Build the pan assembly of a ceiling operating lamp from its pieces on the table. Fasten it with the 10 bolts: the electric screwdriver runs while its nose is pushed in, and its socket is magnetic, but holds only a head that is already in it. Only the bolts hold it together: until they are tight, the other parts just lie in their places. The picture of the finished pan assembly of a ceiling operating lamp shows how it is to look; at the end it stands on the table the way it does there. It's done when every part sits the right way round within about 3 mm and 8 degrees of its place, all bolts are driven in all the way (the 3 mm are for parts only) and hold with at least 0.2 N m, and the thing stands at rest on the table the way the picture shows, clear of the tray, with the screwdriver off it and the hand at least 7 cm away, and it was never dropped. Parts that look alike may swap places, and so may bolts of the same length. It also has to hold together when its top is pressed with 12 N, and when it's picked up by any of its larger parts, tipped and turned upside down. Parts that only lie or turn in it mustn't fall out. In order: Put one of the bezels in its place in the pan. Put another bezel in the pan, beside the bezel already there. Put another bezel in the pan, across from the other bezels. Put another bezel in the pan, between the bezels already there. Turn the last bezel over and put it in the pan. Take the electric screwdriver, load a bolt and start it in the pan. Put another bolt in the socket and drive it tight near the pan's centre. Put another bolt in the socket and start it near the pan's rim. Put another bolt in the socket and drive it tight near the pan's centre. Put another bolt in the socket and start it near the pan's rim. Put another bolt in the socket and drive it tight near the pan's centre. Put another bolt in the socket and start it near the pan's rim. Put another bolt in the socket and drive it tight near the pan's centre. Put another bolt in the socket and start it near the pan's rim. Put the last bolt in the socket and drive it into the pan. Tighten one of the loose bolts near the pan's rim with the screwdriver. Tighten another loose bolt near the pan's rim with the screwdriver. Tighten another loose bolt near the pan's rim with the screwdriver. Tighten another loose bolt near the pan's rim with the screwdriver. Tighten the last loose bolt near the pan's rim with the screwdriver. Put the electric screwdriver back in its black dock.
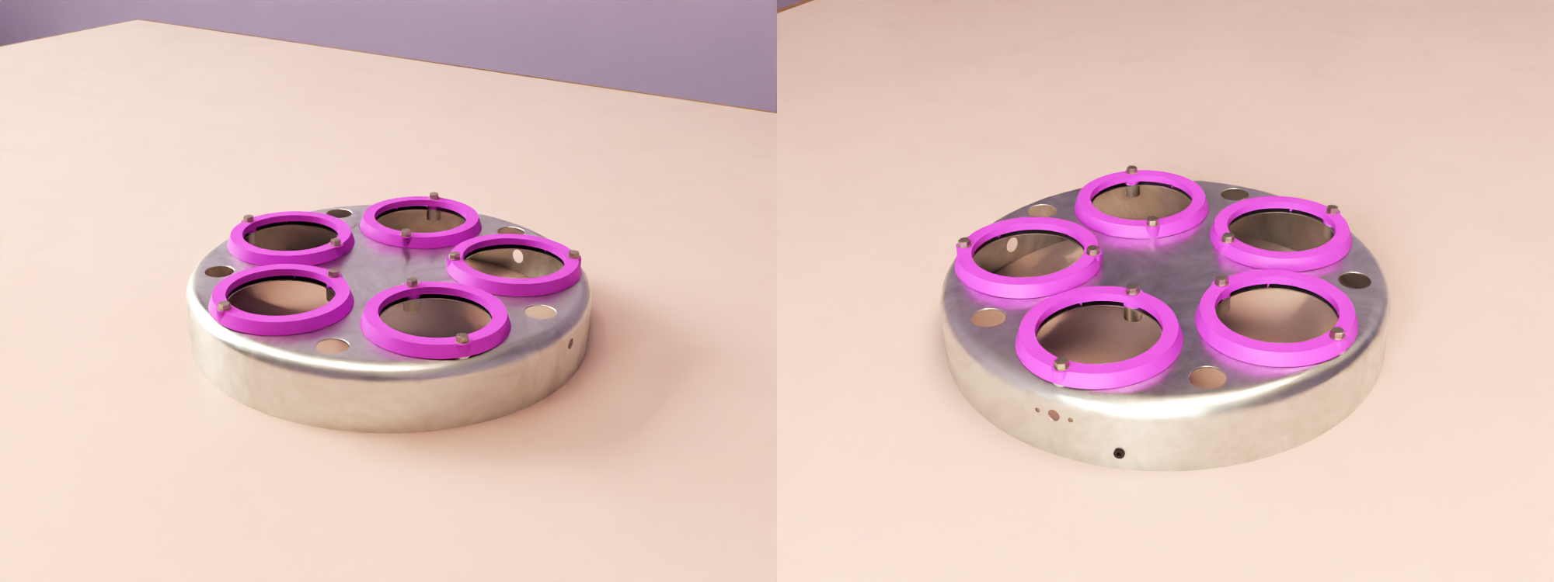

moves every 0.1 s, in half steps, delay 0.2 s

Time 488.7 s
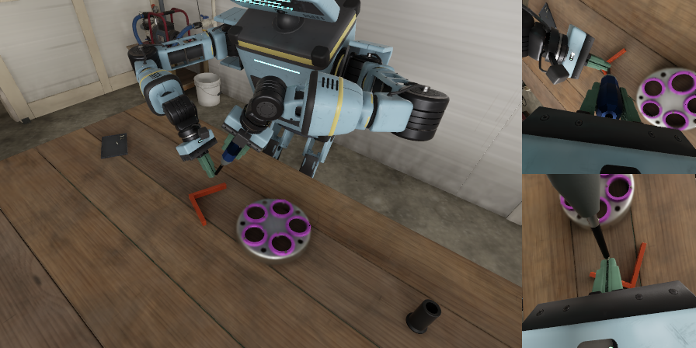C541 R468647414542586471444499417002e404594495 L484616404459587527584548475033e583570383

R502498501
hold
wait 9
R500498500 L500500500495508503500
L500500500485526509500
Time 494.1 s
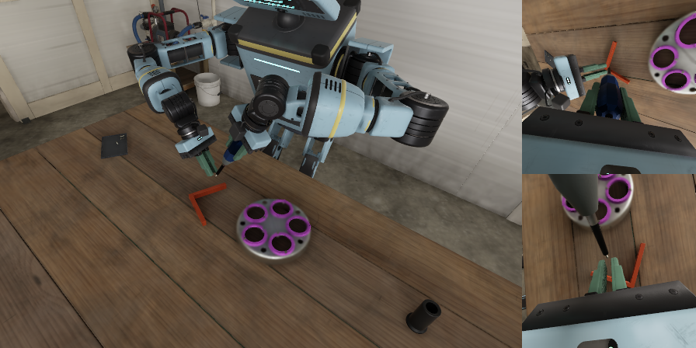C541 R467645415542586471443500418010e404592496 L485615403459587526551546427033e585573383

R434496547527548493497e474486553 L578504471505460474500
R422508554534560490500 L591510468503452472500e559482511
R413522562538570489500e475498564 L602522465502446468500
R409508557536576491500 L599506462497444470500e561480518
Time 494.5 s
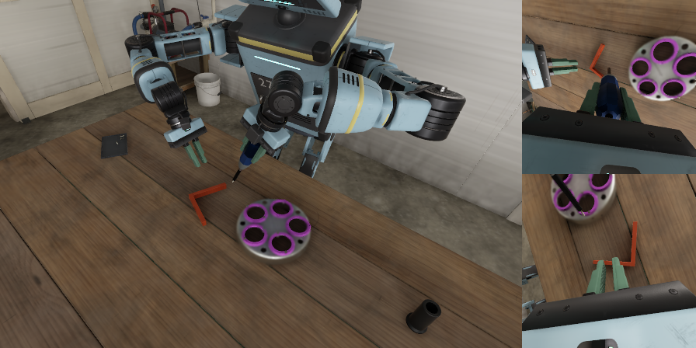C541 R457642422538588472425512435011e399588505 L498615398467592521571539441033e593570384

R409526565537578491500 L604522467498444468500
R406510558533578494500 L598506464494444474500
R407524565534580495500 L595522467494446474500
R407518563532580496500 L580518469493454480500
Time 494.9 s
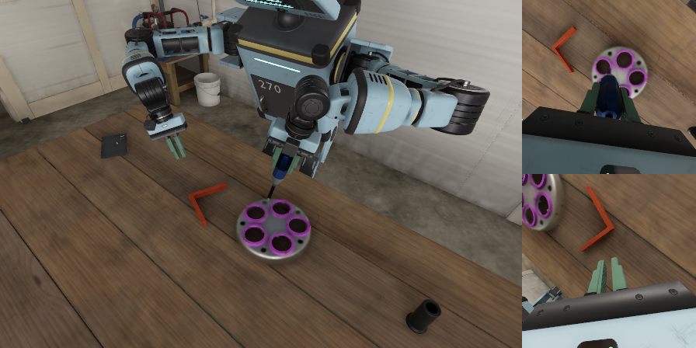C541 R437646435532592477405530490011e395586520 L520619391482598510595519477033e606568388

R407518563530580495500 L562520477492464483500e533502515
R407520563528582497500e497498553 L546524483493472488500
R407520563527584499500 L530522489496482493500
R408512559525582500500 L514516495499492498500
